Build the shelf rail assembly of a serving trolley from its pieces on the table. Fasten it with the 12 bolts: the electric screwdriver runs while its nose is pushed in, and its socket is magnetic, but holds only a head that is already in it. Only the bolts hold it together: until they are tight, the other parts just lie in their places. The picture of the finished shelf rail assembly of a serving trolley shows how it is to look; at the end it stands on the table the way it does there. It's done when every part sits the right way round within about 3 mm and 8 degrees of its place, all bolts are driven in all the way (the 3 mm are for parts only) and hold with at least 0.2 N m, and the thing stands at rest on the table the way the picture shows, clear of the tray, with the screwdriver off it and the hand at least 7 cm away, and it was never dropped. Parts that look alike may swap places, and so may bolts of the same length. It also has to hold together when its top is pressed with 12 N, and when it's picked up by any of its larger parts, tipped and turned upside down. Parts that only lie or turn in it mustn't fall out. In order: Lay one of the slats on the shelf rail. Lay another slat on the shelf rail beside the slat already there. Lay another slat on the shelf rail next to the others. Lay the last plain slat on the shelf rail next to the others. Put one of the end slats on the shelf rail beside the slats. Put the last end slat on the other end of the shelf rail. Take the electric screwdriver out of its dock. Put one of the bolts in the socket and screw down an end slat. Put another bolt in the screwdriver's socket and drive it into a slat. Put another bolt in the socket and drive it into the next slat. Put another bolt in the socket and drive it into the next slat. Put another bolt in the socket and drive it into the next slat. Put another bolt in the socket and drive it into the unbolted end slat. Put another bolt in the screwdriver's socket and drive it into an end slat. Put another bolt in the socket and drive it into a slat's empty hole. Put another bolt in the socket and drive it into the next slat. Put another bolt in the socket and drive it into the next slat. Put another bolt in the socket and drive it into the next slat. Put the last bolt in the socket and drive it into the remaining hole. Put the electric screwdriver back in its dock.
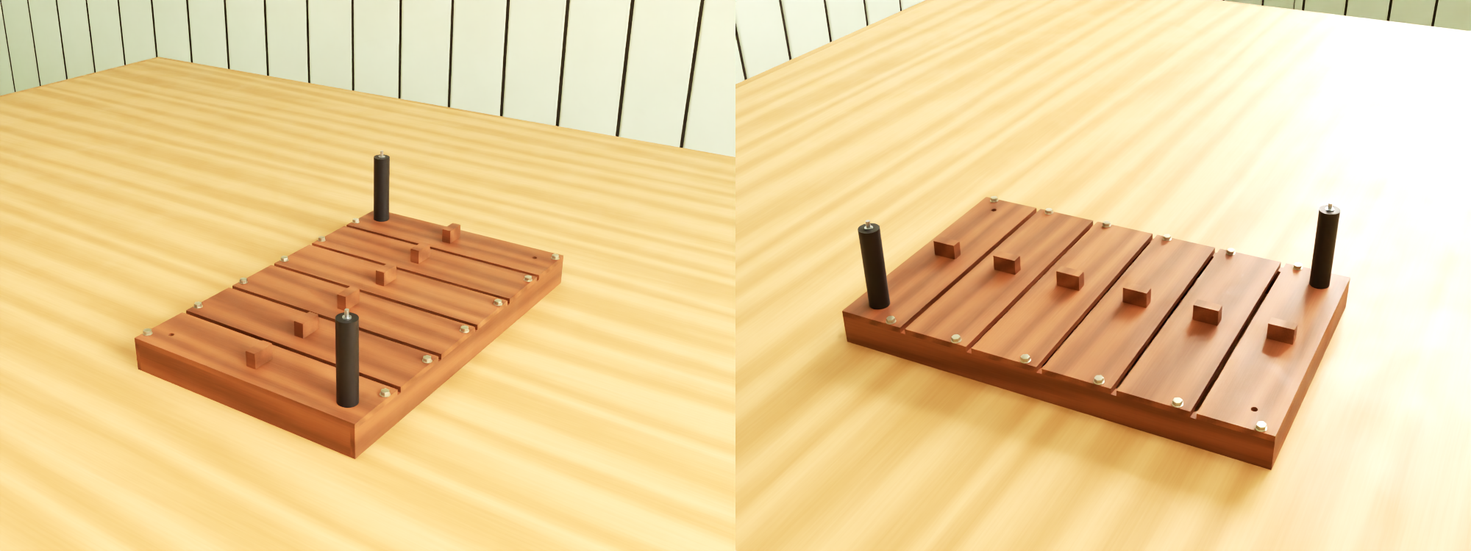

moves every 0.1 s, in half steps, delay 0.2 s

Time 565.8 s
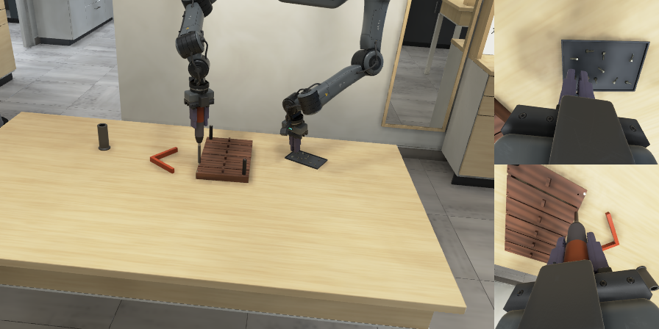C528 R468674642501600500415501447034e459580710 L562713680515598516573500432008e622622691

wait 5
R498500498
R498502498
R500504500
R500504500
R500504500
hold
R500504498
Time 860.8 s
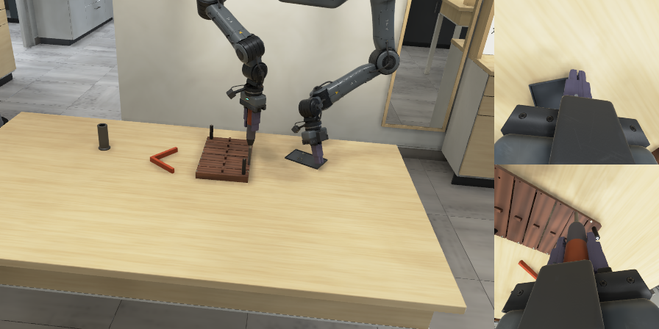C528 R515676647501600499558499418034e472577698 L584712655524591467419500441002e642623704

R482498522482500488500 L494454414515504510500
R481500528479500488500 L495466408515504510500
R480502533478500486500 L497474408513502511500
R479504531480500486500 L499476407513502511500
R479506529480500488500 L501478407515504510500
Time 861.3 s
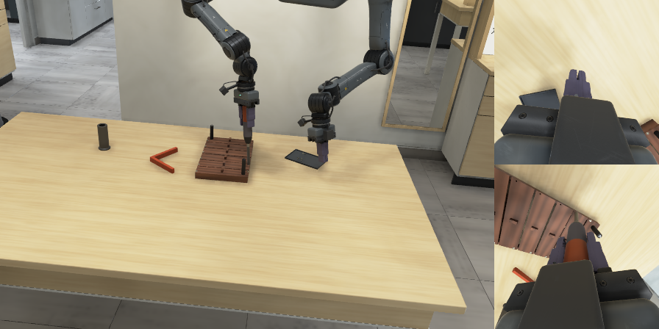C528 R511676653511598482557479420034e457578711 L583700633515597479418501443002e638624706

R483508526483500490500e461500561 L499478409515504510500
R488506521487500491500 L499482420513502511500
R491500513491500495500 L500484434511502509500
R497486506496502496500 L501490454507502505500
R500478502 L501494472504502504500
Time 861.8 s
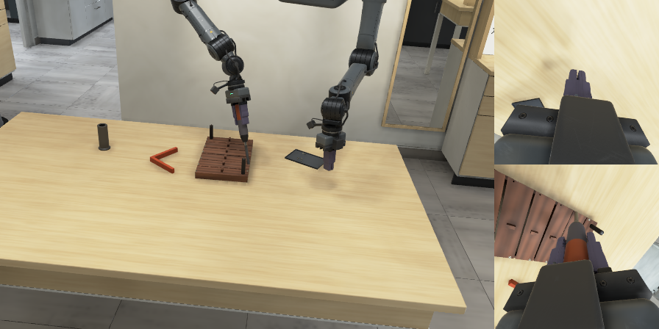C528 R507678659521592466554460426034e444579729 L583695610504600493416500446002e619622695

R502486502500502498500 L499496488
hold
hold
R500498498
hold
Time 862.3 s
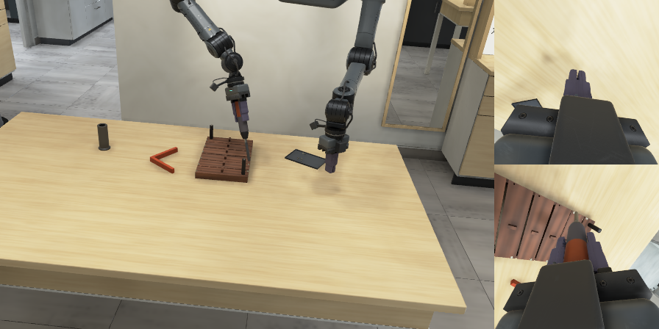C528 R507675660522591465552458425034e442578732 L583693604502600496415500447002e615620688

hold
hold
R502498500e499490490
R504498500e499478478
R504498500e499468470
